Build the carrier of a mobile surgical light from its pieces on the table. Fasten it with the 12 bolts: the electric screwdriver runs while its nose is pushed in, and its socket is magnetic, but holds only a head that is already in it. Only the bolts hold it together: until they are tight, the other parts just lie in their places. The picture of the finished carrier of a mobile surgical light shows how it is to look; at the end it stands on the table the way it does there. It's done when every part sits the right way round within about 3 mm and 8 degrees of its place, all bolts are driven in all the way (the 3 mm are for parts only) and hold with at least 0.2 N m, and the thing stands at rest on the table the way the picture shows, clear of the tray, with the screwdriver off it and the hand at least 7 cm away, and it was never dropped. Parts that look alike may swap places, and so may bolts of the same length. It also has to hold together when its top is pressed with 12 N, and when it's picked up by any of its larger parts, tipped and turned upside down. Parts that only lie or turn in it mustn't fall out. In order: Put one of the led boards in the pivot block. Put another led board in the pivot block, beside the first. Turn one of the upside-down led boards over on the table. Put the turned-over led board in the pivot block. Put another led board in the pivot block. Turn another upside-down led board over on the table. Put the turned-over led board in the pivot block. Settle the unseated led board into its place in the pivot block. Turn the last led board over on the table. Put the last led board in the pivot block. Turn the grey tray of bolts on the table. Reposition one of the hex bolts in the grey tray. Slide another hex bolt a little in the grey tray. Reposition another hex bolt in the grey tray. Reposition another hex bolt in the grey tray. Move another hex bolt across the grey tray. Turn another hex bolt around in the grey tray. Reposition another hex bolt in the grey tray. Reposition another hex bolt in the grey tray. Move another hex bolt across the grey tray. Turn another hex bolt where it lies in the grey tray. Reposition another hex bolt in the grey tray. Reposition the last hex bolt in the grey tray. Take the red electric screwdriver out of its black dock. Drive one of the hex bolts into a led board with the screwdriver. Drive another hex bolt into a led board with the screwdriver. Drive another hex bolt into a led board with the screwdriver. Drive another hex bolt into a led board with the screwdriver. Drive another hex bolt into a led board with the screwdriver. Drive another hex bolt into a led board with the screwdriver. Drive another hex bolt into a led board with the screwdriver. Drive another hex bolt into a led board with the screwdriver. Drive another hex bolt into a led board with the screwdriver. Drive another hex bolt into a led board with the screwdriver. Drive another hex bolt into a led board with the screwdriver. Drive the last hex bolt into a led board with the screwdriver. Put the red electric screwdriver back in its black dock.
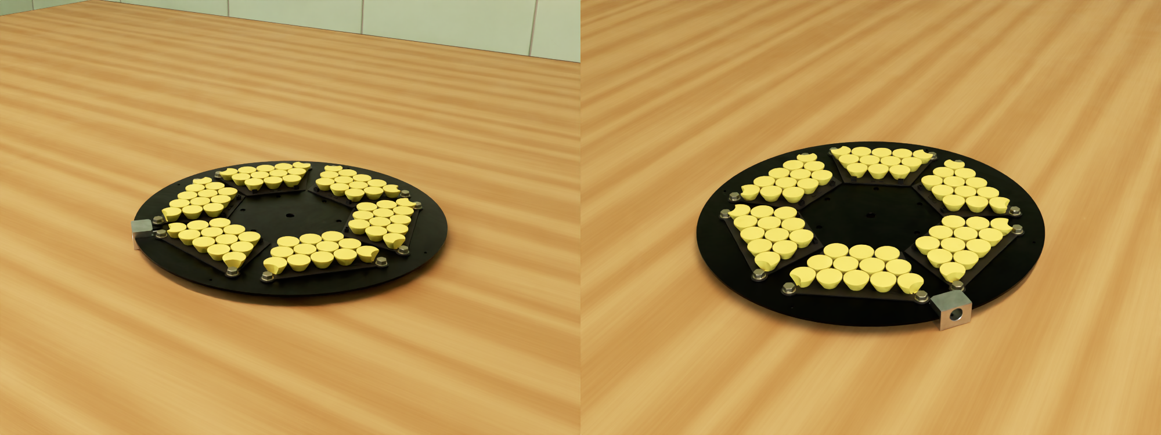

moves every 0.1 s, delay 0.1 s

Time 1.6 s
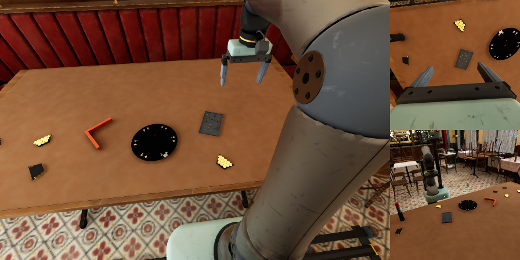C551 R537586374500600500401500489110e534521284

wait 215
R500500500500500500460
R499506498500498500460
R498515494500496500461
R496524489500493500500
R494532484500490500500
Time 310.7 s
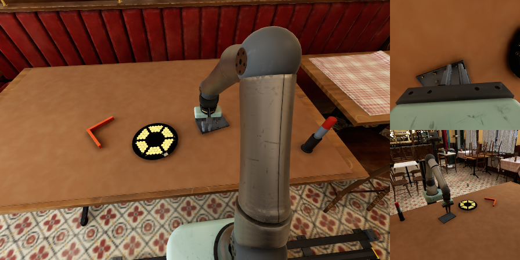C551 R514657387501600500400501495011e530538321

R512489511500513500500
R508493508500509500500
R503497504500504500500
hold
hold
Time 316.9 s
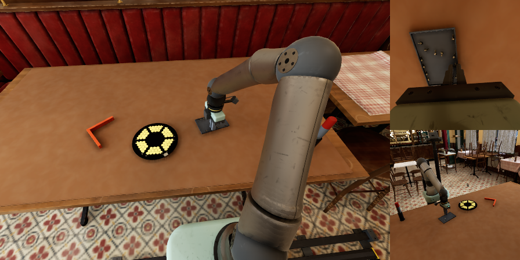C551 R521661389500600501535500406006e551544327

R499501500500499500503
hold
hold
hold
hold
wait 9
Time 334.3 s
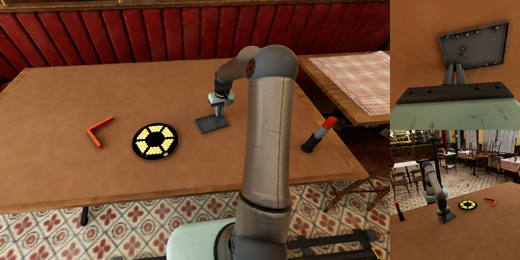C551 R529659412500600500402500481006e539551337

R499498502500530500500
R500500502500532500500
R500500503500532500500
R500500502500531500500
R500500502500531500500
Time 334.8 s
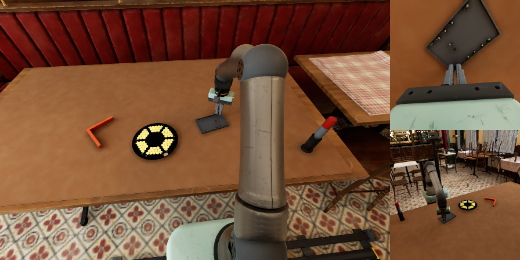C551 R529658413500600500408500540006e534551337

R500500502500532500500
R500502502500530500500
R500503502500527500500
R500506501500518500500
R500509500500508500500
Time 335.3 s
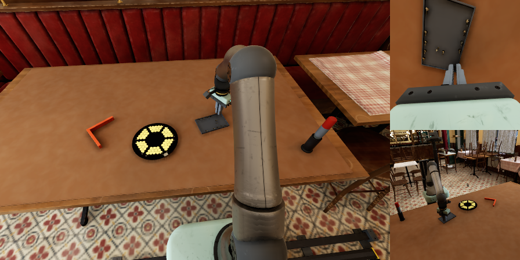C551 R529660414500600500440500580006e529553338

R500507500
R499503500500500499504
hold
hold
hold
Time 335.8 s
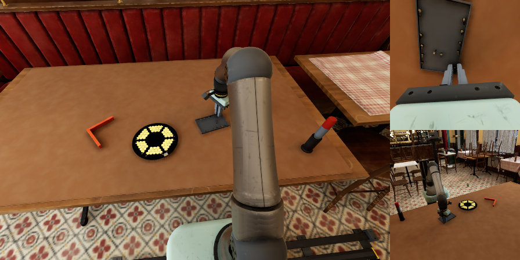C551 R529661414501600500442501581010e528554338

hold
hold
hold
hold
hold
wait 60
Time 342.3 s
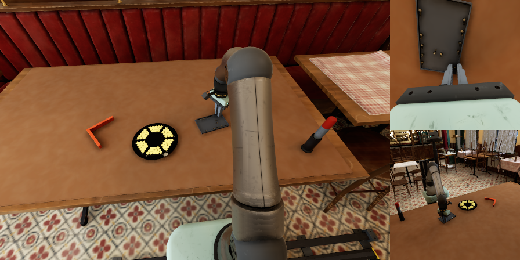C551 R529661414501600500442501581010e528554338

hold
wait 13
R500500500
R500494499500498500500
R500487499500495500506
R499487496500486500500
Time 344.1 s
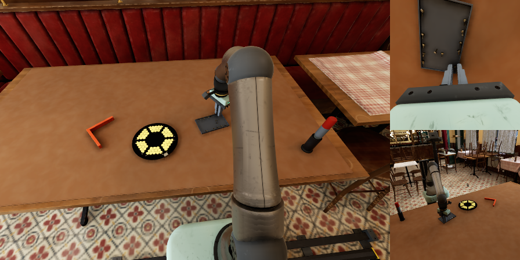C551 R529659414501600500439501579012e529552337

R497491493500475501500
R497493491500470500500
R498495490500469500500
R497496490500468500500
R498496491500468500500
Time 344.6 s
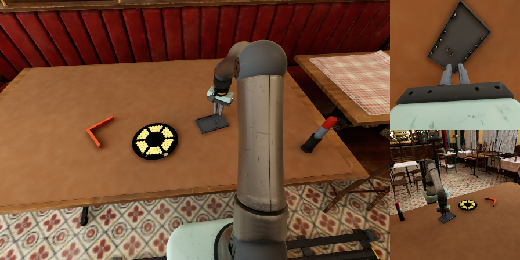C551 R528655409501600500406500535016e533547333

R497496492500468500500
R498497491500469500500
R498497492500472500500
R498497493499476500500
R499498496499485500500
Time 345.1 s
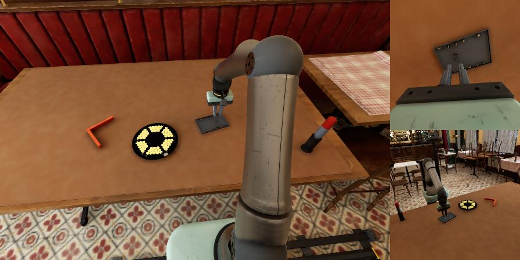C551 R526653404500600500402500480016e537544330

R500499498500494500500
R500500499
hold
hold
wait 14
R500504500
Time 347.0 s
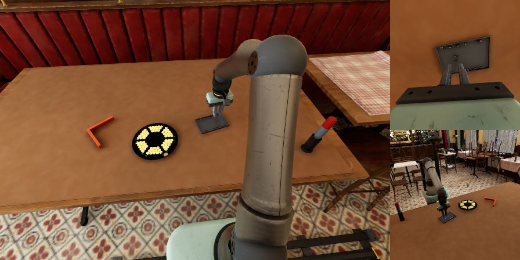C551 R526653404500600500403500475016e538544329

R500511500
R499516501
R499517501
R499515500
R500512500
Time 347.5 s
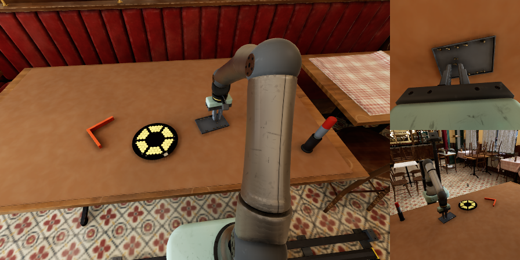C551 R526661404500600500403500475016e537547333

R500507500
hold
hold
R500500501500500500497
R500500501500500500509
R500500500500500500497
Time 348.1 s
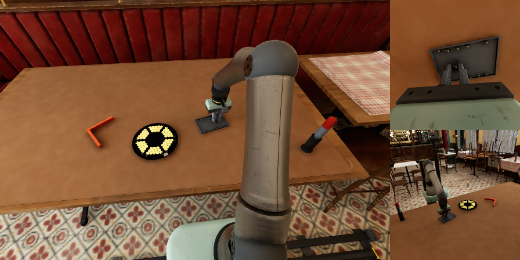C551 R526662404500600500403500475013e537548334

hold
hold
R500500500500500500497
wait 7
R499499500
R498492499
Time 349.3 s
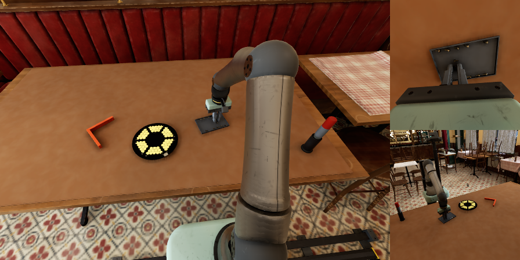C551 R526662404500600500403500475010e537548334

R495486497
R487490493e498493493
R480500490
R486507492
R495509497
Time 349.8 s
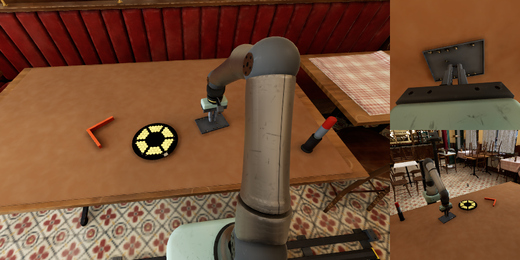C551 R519660400501600500403501475010e535545331

R500506499
R499502500500500500505
hold
hold
hold
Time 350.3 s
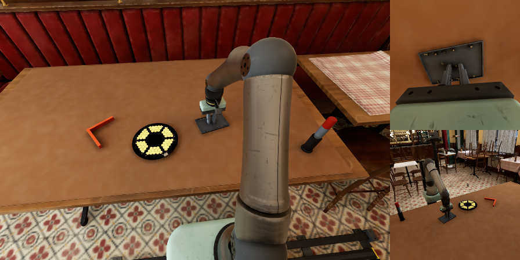C551 R519661400501600500403501475015e535546332

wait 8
R500496500500502500500
R500489500500505500500
R500486499500513500495
R501488499500524500500
R501493500500532500500
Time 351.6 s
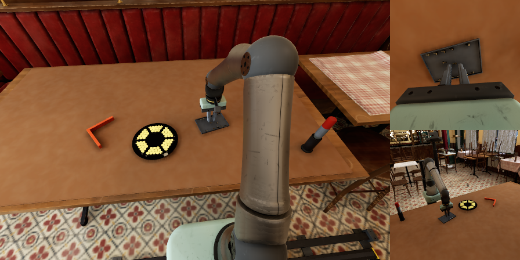C551 R519657400500600500400500490010e533544329

R501495500500534500500
R501496500500534500500
R501496500500534500500
R501497500500534500500
R501497499500534500500
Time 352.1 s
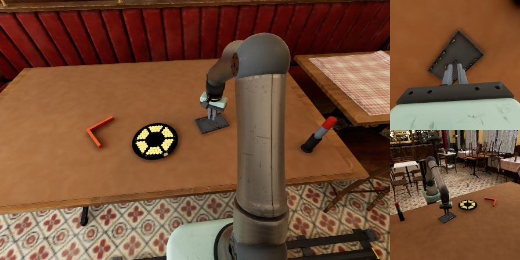C551 R520654400500600500415500553010e528542327

R501497499500532500500
R500497500500528500500
R500498500500520500500
hold
hold
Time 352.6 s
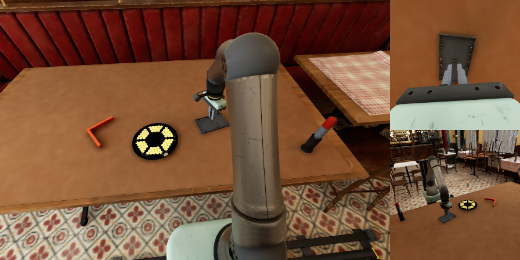C551 R520653400500600500451500587010e524542326

R500500500500500500500
hold
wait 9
R500502500
R499507499
R498513498
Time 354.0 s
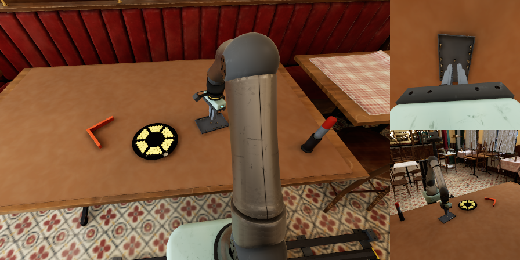C551 R520654400500600500451500587010e524542327

R497516498
R498516499
R499513500
R500510501
hold
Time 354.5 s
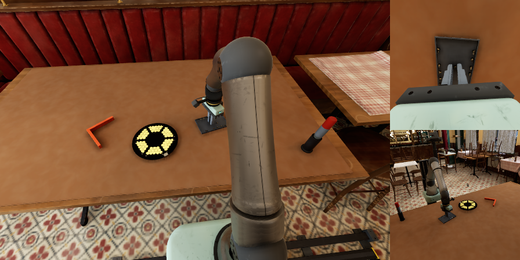C551 R519662400500600500451501587010e523546330

hold
R500499500500500500497
R500500500500500500509
R500500500500500500497
R500500500500500500497
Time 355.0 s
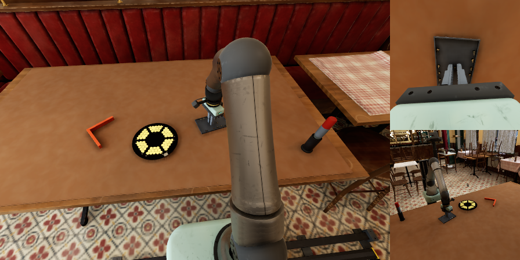C551 R519662400500600500451500587006e523546330

hold
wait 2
R500500500500500500496
R500500500500500500497
hold
R500500500500500500509
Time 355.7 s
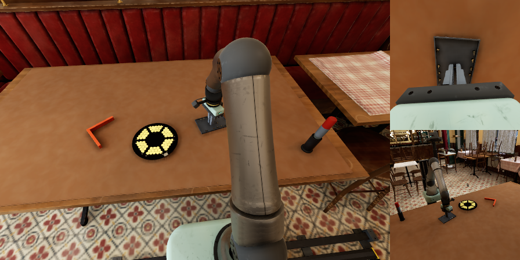C551 R519662400500600500451500587006e523546330

hold
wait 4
R500499500
R500493500
R500488497500501500500
R498490486500506500500
